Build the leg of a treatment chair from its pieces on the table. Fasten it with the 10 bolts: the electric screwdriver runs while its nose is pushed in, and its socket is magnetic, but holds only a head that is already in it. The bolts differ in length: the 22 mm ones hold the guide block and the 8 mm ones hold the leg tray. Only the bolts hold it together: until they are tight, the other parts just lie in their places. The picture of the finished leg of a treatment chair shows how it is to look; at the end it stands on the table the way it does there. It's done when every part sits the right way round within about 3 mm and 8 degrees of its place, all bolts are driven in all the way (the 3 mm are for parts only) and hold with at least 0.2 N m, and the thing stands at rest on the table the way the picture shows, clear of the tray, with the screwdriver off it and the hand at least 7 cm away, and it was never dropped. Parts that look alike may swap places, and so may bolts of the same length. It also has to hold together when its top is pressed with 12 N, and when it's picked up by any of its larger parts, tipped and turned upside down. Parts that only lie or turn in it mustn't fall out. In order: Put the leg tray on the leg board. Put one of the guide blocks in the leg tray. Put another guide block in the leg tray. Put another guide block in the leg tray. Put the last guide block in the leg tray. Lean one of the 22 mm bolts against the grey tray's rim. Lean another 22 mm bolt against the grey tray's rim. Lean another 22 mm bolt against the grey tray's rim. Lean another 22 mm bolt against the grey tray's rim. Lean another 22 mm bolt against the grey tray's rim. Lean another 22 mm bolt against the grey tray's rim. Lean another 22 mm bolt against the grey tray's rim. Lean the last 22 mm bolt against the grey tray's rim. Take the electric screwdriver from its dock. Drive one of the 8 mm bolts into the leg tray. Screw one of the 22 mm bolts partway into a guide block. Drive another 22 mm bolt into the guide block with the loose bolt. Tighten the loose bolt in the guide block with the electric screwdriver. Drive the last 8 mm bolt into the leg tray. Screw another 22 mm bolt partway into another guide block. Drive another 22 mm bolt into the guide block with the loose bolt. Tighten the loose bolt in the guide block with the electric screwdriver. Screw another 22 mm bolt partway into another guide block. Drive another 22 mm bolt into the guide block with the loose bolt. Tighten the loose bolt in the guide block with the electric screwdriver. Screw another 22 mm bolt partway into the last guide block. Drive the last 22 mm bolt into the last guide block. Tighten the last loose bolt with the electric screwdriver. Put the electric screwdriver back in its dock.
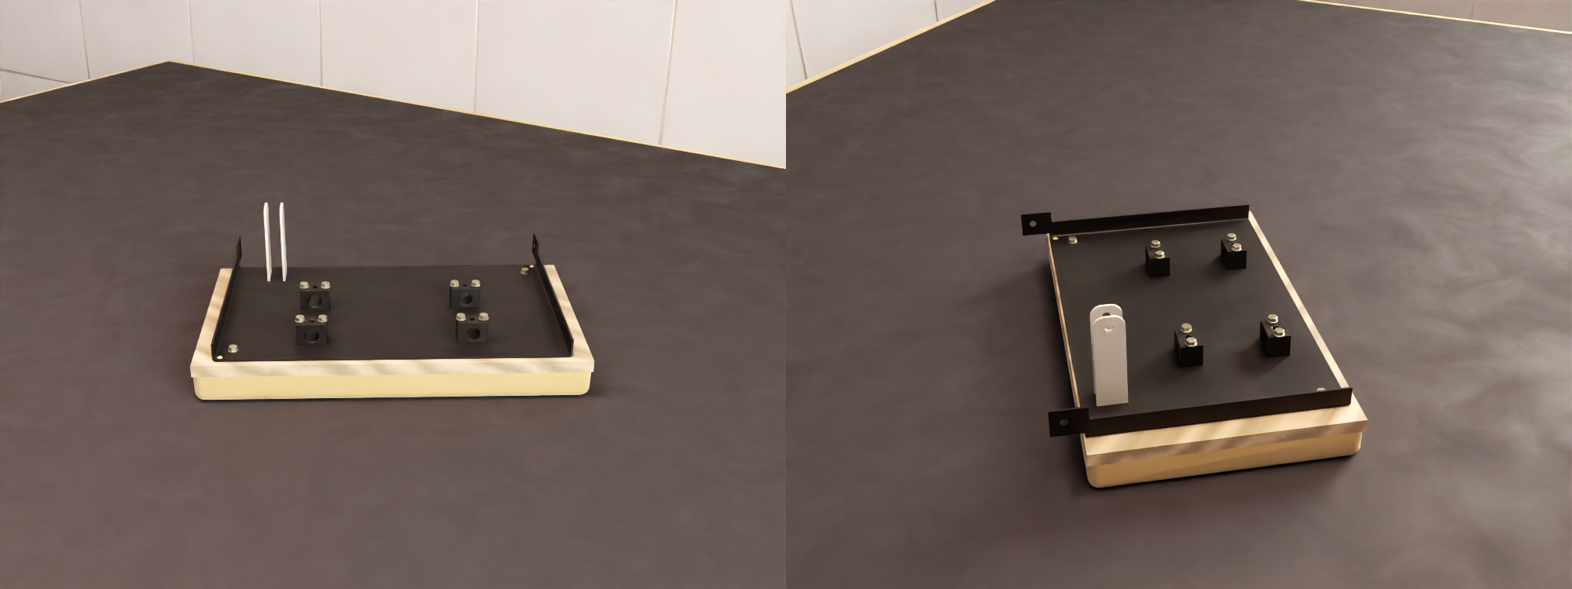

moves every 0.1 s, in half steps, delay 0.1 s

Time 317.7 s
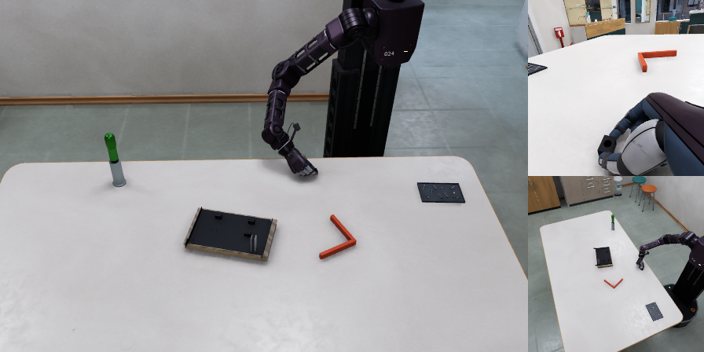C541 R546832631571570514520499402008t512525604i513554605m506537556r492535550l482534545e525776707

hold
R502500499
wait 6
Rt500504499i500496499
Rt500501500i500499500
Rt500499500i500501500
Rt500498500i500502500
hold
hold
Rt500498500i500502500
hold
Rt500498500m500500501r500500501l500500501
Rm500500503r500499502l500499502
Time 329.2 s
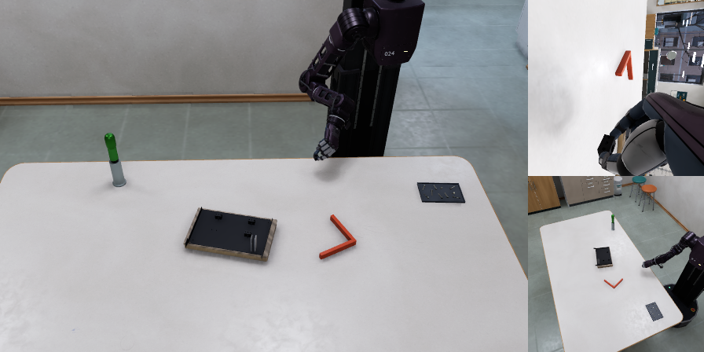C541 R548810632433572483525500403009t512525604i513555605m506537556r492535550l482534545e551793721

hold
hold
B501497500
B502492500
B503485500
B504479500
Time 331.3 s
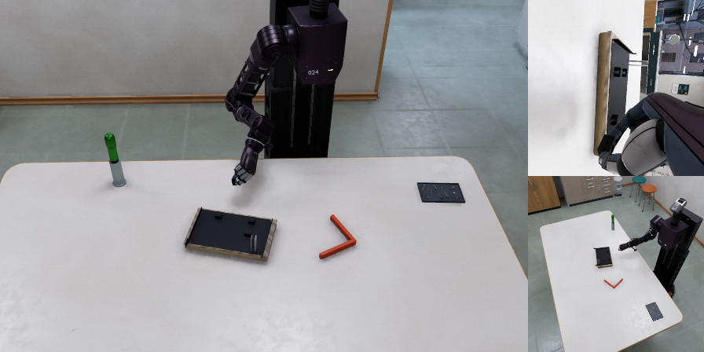C541 R473811597433572483524500403009t512525604i513555605m506537556r492535550l482534545e480793689

B514430499
B514432500
B514433500
B513435499
B512437499
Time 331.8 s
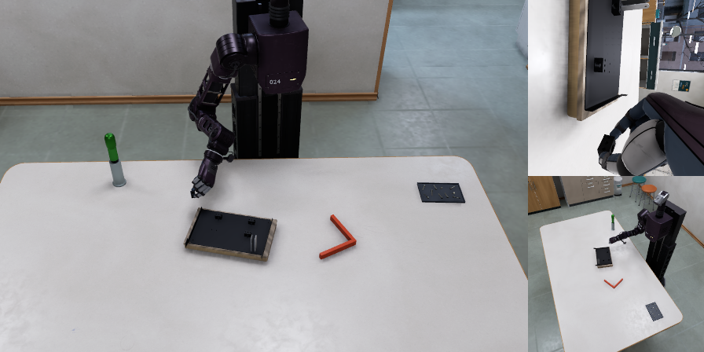C541 R440811582433572483524500403009t512525604i513555605m506537556r492535550l482534545e447793673

B511440499
B511443500
B511447500
B510451500
B509456499
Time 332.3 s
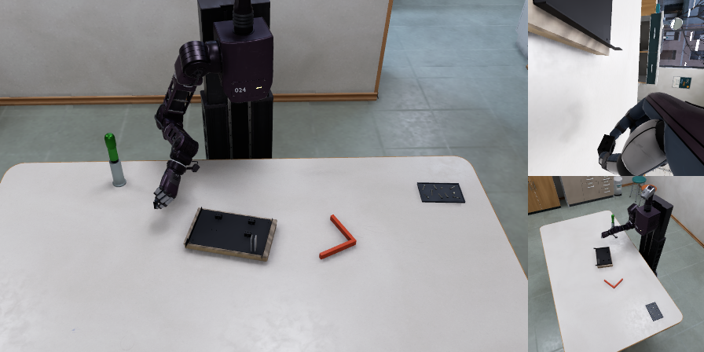C541 R412811570433572483524500403009t512525604i513555605m506537556r492535550l482534545e418793661

B507461499
B506466500
B506471500
B505477500
Ri500496500 B504482500
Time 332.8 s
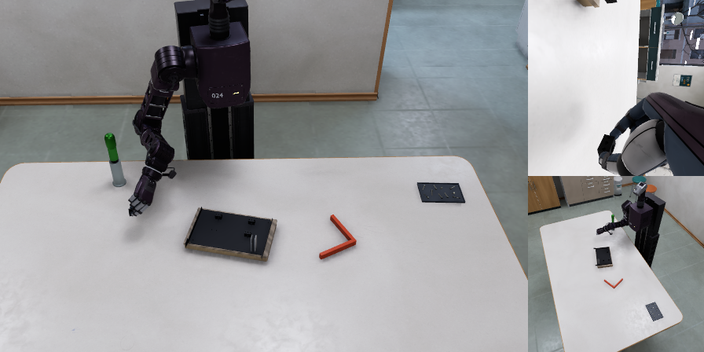C541 R395811562433572483524500403009t512525604i513555605m506537556r492535550l482534545e400793652

B502488500
hold
Rt501505499i501495499
Ri501494499
hold
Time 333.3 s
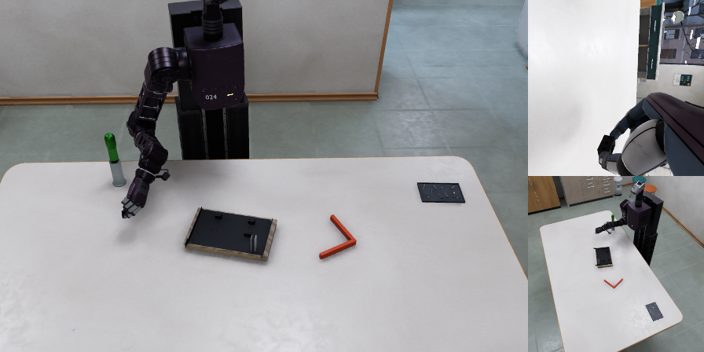C541 R391810561433572483524500403008t513525604i513555605m506537556r492535550l482534545e395793650

Rt500505499
hold
hold
hold
hold
hold
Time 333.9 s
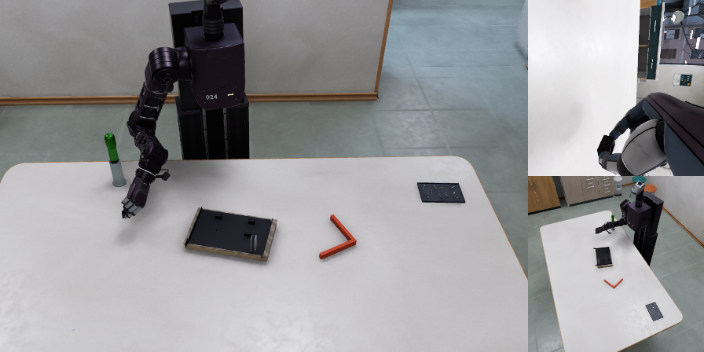C541 R391811561433572483524500403008t512525604i513555606m506537556r492535550l482534545e395793650

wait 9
R506482498e507504497
R511460496497498499500e520510492
R529452482494490496500e542520488
R550462463487478490500e540520482
R568472448482470488500
R576478442482468486500
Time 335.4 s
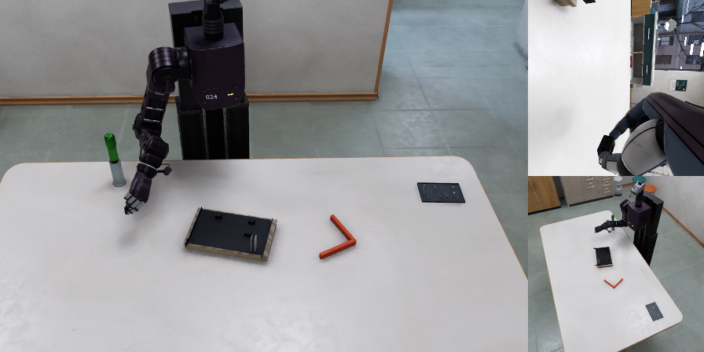C541 R396803557436573476530495405008t512525604i513555606m506537556r492535550l482534545e401796648

R581478443482468486500
R583478444481466484500
R583478448481466484500
R584478450481464484500
R584478452483464483500
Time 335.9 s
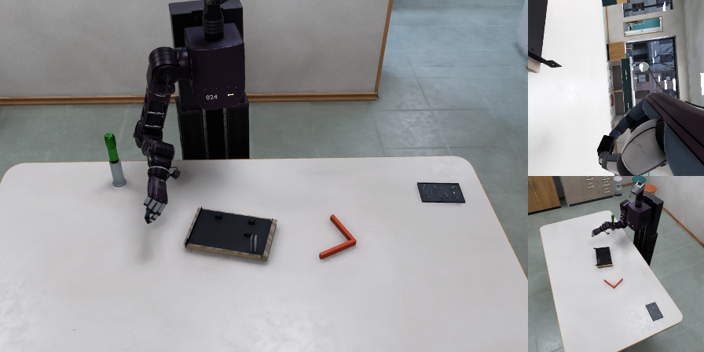C541 R415798542455574450553476418008t512525604i513555606m506537556r492535550l482534545e402797639

R585478454485464484500t501505499
R584476457487464484500
R587474458487462484500
R590474461489462483500i500494498
R595476463490462485500
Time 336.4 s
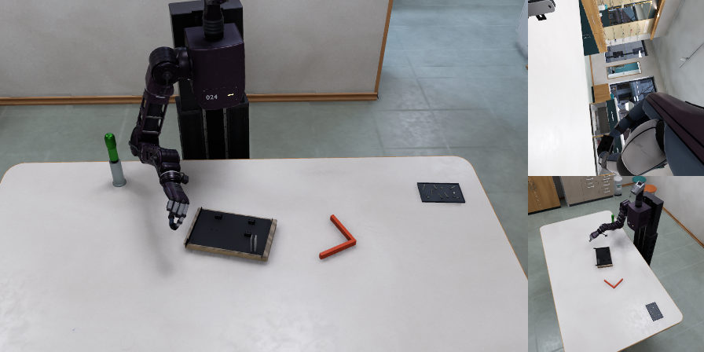C541 R436793529483571431569459441008t513525604i513555606m506537556r492535550l482534545e400796626

R596474467492460484500t500505499
R597472469492460484500
R598468470494460485500i501495499
R601468473495460487500
R603470479496460489500
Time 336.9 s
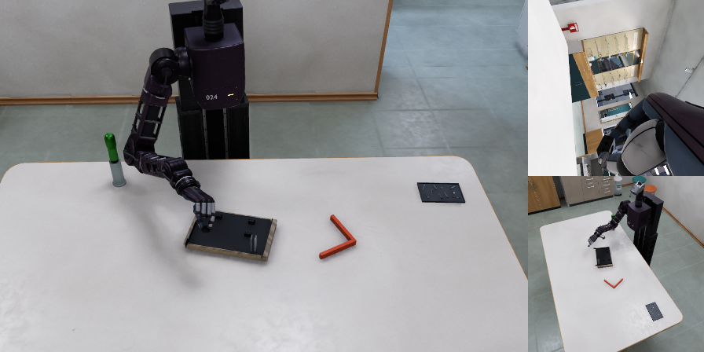C541 R461786519514565426578447468009t513524604i513554605m506537556r492535550l482534545e399792609

R604472485498458488500
R606472491498458490500
R607472495500458494500e523444410
R610472502503460497500
R611472510504460499500
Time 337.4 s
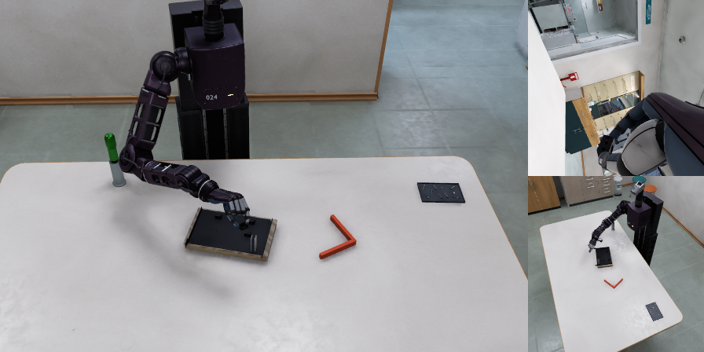C541 R488779515543561434580440496008t513525604i513554605m506537556r492535550l482534545e402782587

R609476522507462502500
R610480530508464505500
R605490545513466512500
R595502557518470519500
R573514566524476523500
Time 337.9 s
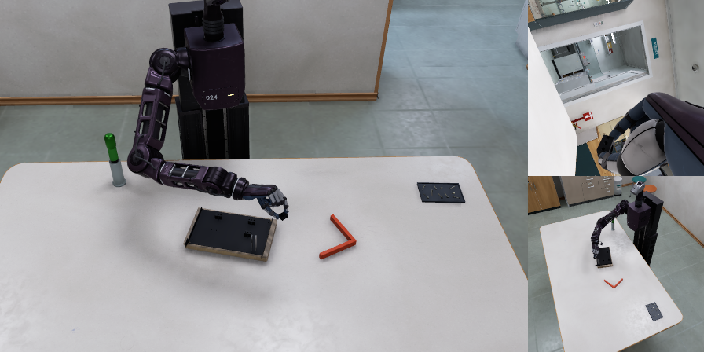C541 R516774520559566454579441517008t513525604i513554605m506537556r492535550l482534545e415768571

R548526567527484526500
R519536566529492525500
R499542563531498524500
R479546556535502523500
R462546547537504522500
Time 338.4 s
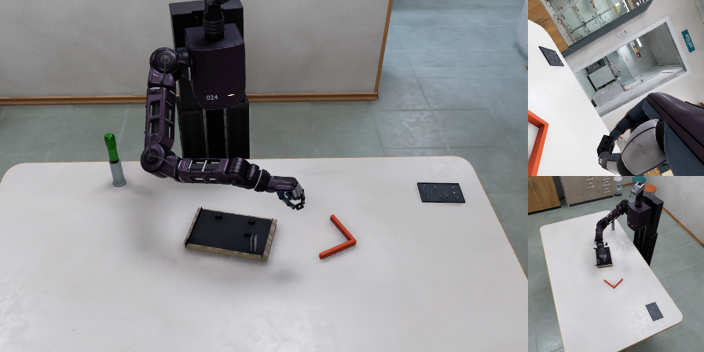C541 R526782536549585478587454515008t513525604i513554605m506537556r492535550l482534545e424766568

R451548539538504520500
R443548531537504518500
R436546523536504516500
R430544519538504515500
R427540516540504514500
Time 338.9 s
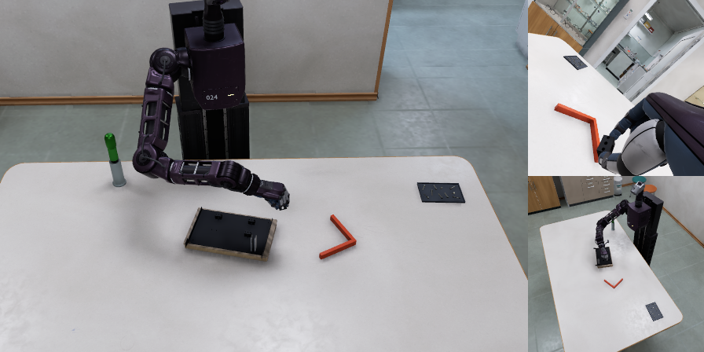C541 R513795546534594504594466499008t513525604i513554605m506537556r492535550l482534545e417768570

R423536511539506513500
R417532509539504513500
R415530503539504513500
R413530502541502512500
R412528500540502510500e459490510
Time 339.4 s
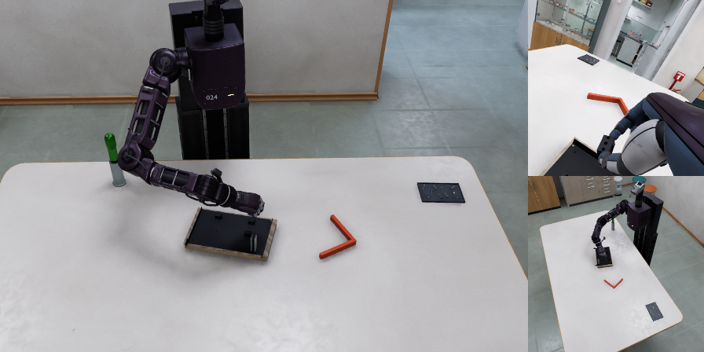C541 R493804550525591534597479486008t512525604i513554605m506537556r492535550l482534545e405769574

R408526500540502510500
R404524497539502511500
R406524496537502511500e470484501
R415524497534500510500e476474492
R440530495524500508500e489478489
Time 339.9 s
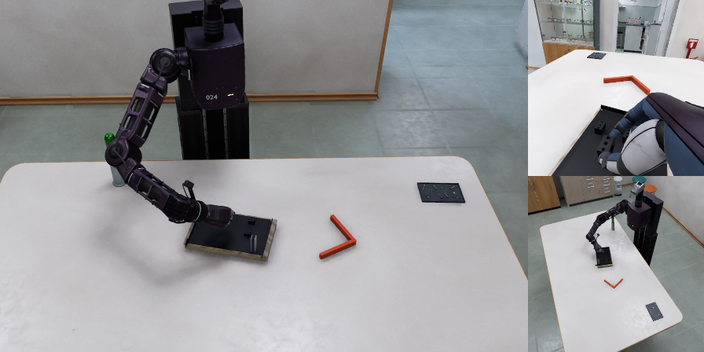C541 R469811551519576562598492479008t512525604i513554605m506537556r492535550l482534545e395767577

R469538497515500505500e503490490
R492532501
hold
hold
hold
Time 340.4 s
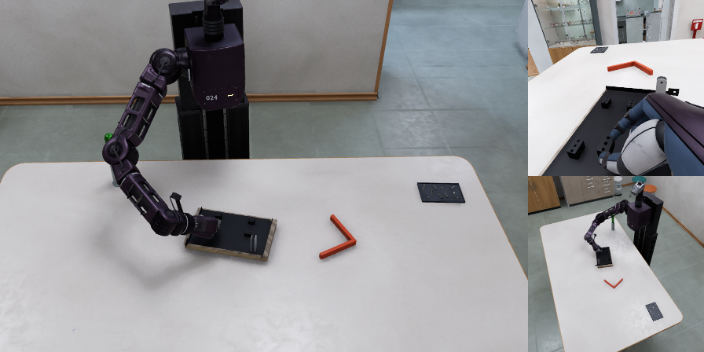C541 R461818551517569571598498479008t512525604i513554605m506537556r492535550l482534545e395765575

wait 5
Rt500505499
hold
hold
hold
R500506500
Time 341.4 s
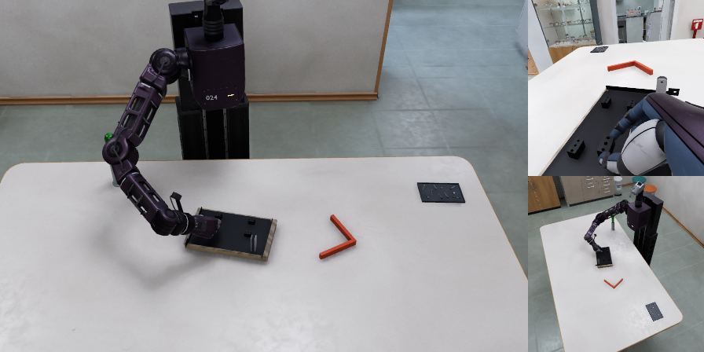C541 R461818551516569570598498479008t512525604i513554605m506537556r492535550l482534545e395765575

R501514497498502501500
R500522496
R500522496497502499500
R499520498
R501516502
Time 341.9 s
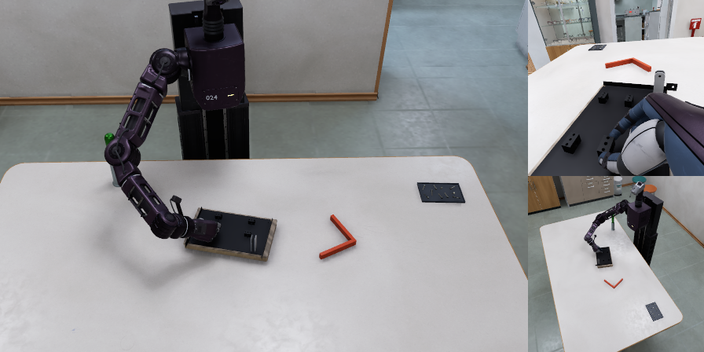C541 R461821550517570570597498478008t512525604i513554605m506537556r492535550l482534545e397766575

R501510502
hold
hold
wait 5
Rt500502499i500498499
Rt500499500i500501500
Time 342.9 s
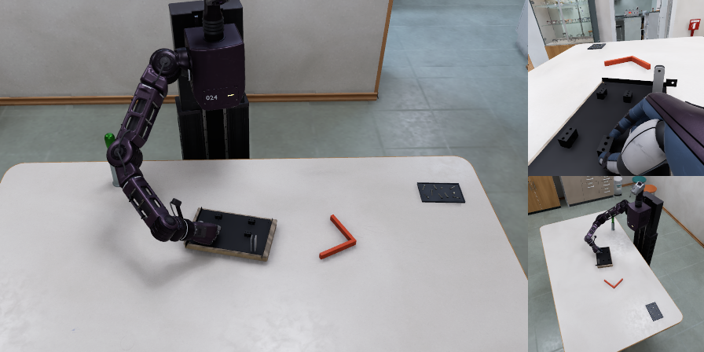C541 R461823550518570569597498478008t512525604i513554605m506537556r492535550l482534545e398767575

Rt500498500i500502500
Rt500499500i500501500
Rt500498500i500502500
Rt500498500i500502500
Rt500497500m500500501r500500501l500500501
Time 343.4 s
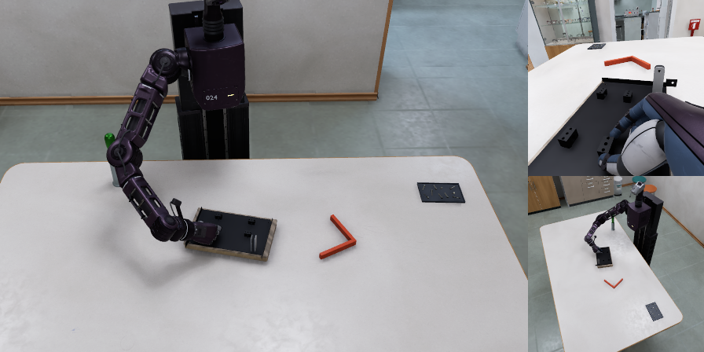C541 R461823550518570569597498478011t512523604i513556605m506537556r492535550l482534545e398767575

Rm500500503r500500502
Rt501496500i500503500m500500505l500500502
Rl500500502
Rm500500502r500500502l500500502
Rm500500502
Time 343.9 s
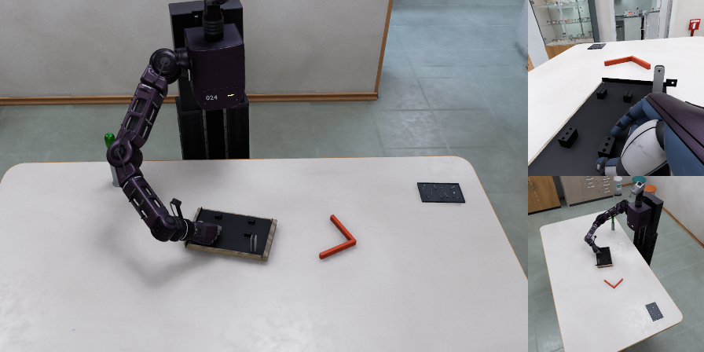C541 R461823550518570569597498478018t513518604i513560605m506537561r492535552l482534548e398767575

R501490502l500500501
R503474501r500500502l500500501
R503462501
R503462501r500499502l501499502
R501472502
R501484502
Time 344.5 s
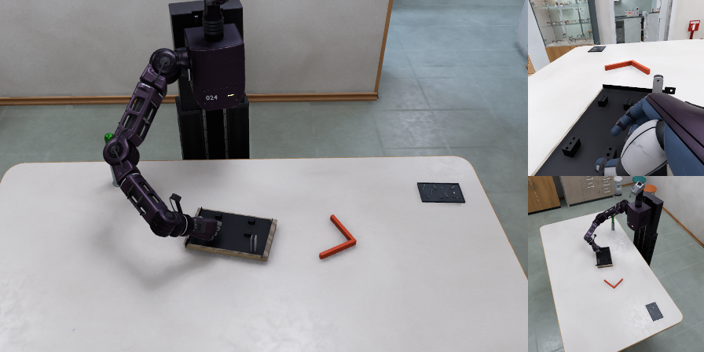C541 R461818550518570569597498478019t513518604i513561605m506537562r492534555l482534549e395765575

hold
hold
hold
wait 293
R503478501
R503452501e483474494
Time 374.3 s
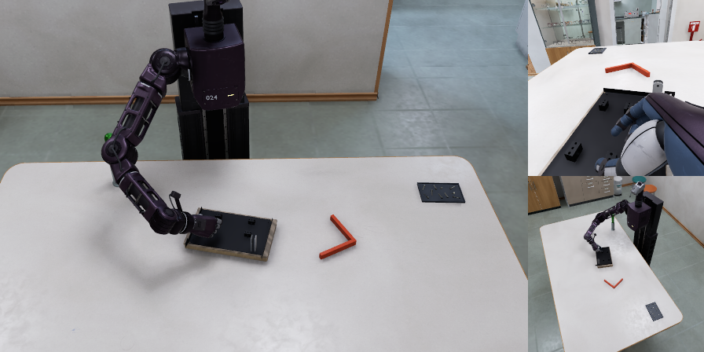C541 R461816550518570569597498478019t513518604i513561605m506537562r492534555l483533550e394764575

R503436501
R503436503
R504456505
hold
hold
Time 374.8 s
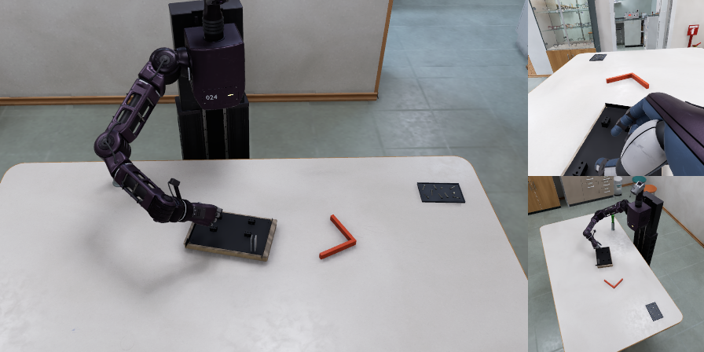C541 R461803550518570569597498478019t513518604i513561605m506537562r492534555l483533550e390759574

hold
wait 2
B500502500
B501506500
B501512500
R505498502 B502518500
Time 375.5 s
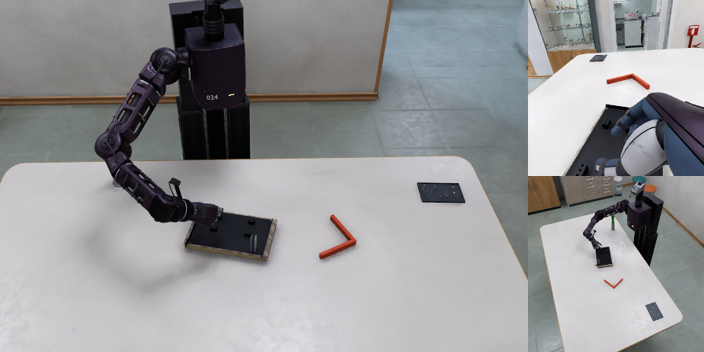C541 R463803550518570569597497478019t513518604i513561605m506537562r492534555l483533550e391759574

B502524500
B503530500
B504536500
B505541499
B505546499
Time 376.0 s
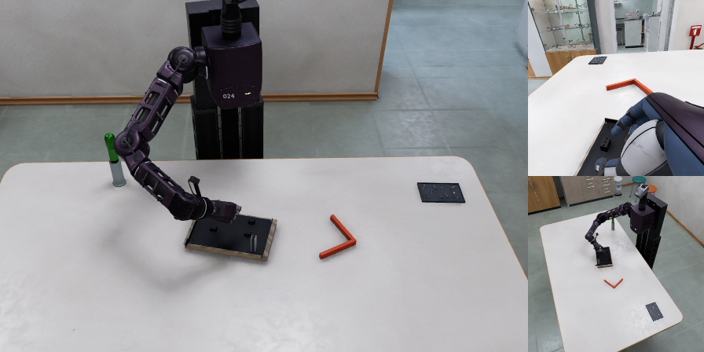C541 R478803552518570569597497478019t513518604i513561605m506537562r492534555l483533550e404759575

B505550500
B505555500
B506559500
B507563499
B507566499
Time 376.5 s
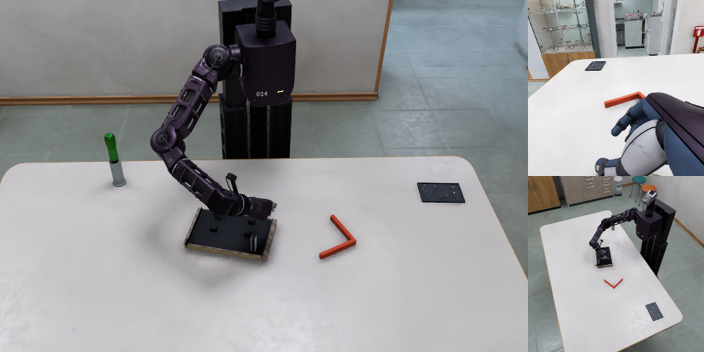C541 R505803556518570569597497477019t513518604i513561605m506537562r492534555l483533550e431759579

B507568500
B507571500
B508574499
B508575499
B508576500
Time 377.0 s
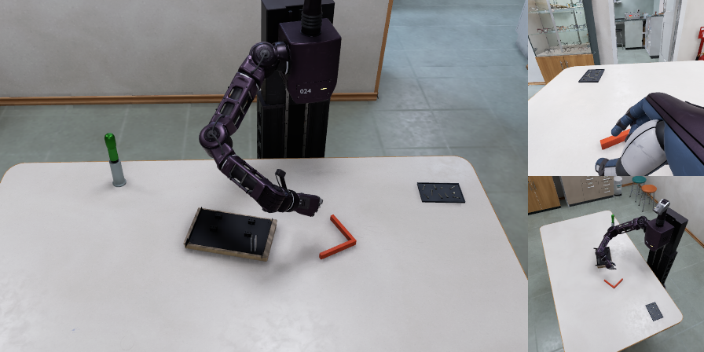C541 R542803560518570569597498477019t513518604i513561605m506537562r492534555l483533550e467759584

B508577500
B508577499
B508576499
B508576500
B508575500
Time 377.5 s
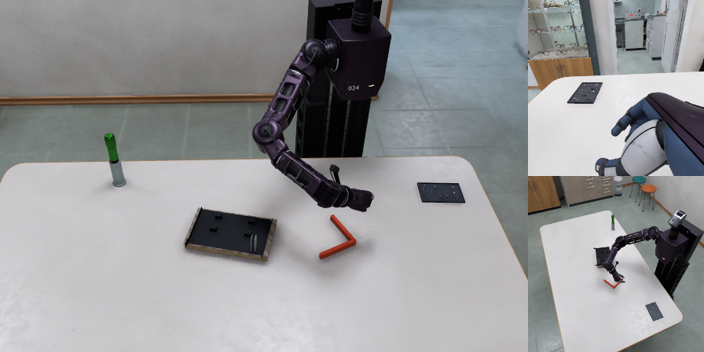C541 R581803565518570569597498477019t513518604i513561605m506537562r492534555l483533550e506759589

B507573499
B507570499
B507569500
B507566500
B507562500
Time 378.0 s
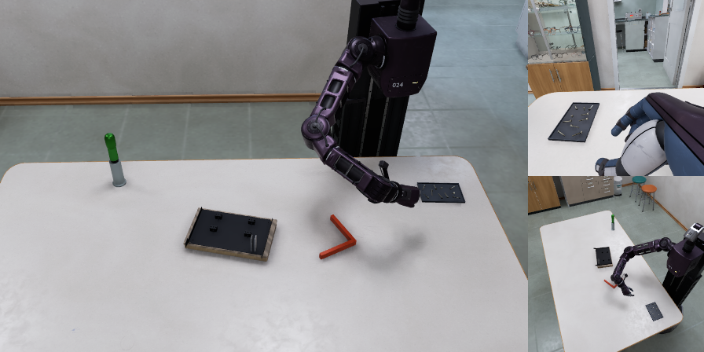C541 R618803570518570569597498477019t513518604i513561605m506537562r492534555l483533550e544759593

B506558499
B505554499
B505549500
B505545500
B504540500
